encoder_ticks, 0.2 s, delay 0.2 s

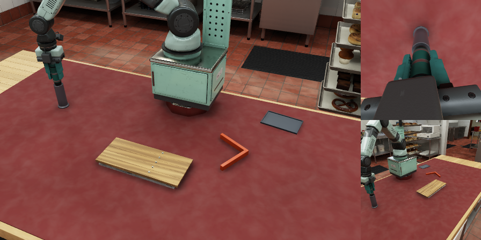R joints 62 47 -4 94 5 39 -89, 224 -500 150, -1 1 -100, 35 -94 -1, 32. Camera 1157 458 811, -74 -32 -59, -39 92 -1
2748,2582,1998,3122,2105,2494,1037,32

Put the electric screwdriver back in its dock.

2749,2584,1999,3122,2106,2490,1036,56
